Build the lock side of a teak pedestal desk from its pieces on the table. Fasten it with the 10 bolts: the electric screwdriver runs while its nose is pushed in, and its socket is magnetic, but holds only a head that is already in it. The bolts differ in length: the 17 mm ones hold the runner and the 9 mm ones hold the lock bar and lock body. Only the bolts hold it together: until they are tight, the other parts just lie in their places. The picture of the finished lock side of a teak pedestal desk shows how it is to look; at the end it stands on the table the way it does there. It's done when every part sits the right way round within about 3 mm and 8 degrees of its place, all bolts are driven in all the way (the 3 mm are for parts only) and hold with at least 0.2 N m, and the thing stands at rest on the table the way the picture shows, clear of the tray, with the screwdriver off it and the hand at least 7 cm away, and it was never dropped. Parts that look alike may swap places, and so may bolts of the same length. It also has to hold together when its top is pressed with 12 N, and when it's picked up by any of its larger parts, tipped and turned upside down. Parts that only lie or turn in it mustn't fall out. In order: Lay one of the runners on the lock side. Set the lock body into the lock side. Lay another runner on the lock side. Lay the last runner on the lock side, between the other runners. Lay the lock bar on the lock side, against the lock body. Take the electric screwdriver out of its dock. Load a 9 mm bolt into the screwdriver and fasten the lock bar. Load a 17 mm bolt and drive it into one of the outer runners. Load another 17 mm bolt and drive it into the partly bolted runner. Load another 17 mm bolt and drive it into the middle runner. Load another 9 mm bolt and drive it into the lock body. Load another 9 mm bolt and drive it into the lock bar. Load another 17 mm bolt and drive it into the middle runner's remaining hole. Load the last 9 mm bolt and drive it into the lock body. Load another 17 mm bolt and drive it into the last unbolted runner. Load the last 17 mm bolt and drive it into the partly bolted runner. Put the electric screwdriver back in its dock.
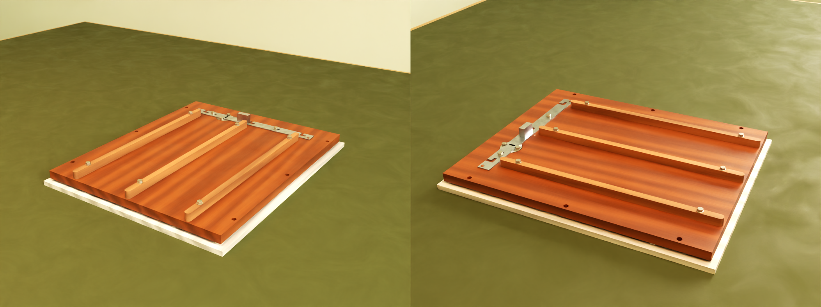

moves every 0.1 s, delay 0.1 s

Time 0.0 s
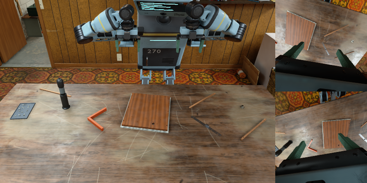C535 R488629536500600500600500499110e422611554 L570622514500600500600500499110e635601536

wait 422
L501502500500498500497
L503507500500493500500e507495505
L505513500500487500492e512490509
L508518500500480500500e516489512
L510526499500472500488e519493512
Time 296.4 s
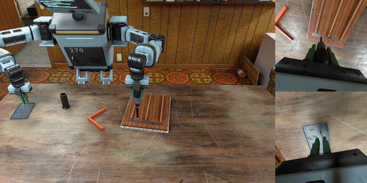C535 R332700504501600500599499511012e278622554 L501667468500600500600500491036e528620540

R500506500 L500501500
R500506500 L500501500
R500505500 L500501500
R500505501 L500501500
R500506501 L499501500
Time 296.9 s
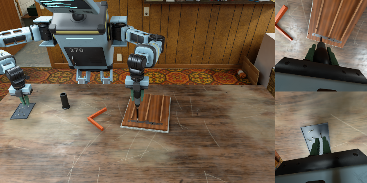C535 R332704504501600500599499512012e278623554 L501668468500600500600500491036e528620540

R500506500 L499501500
R500506500 L500501500
R500506500 L500501500
R501506500 L500502500
R501506500 L500502500
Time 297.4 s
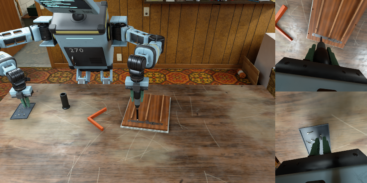C535 R332707504501600500599499512012e278624553 L501670468500600500600500491036e528621540

R500506500 L500503500
R500505500 L500503500
R501504500 L500503500
L500502500
R500501500 L500501500
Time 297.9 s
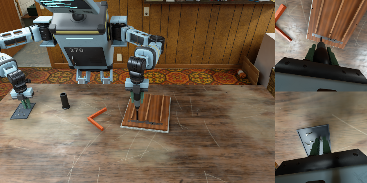C535 R332709504501600500599499512012e279625552 L501672468500600500600500491036e528622540

hold
L500500500
L501500500
L501500501
L500500502
L498499501
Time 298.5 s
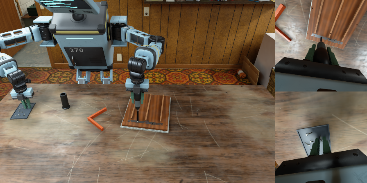C535 R332709504501600500599499512012e279625552 L502672468500600499600500491036e529622541

L498499499
L499499498
L500500498
L501500500
hold
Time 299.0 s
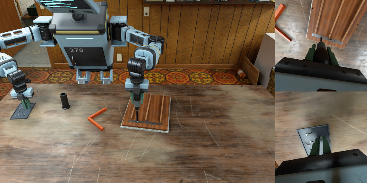C535 R332709504501600500599499512012e279625552 L501672468500600500600500491036e528622540

L501499502
hold
L499499500
L498500499
hold
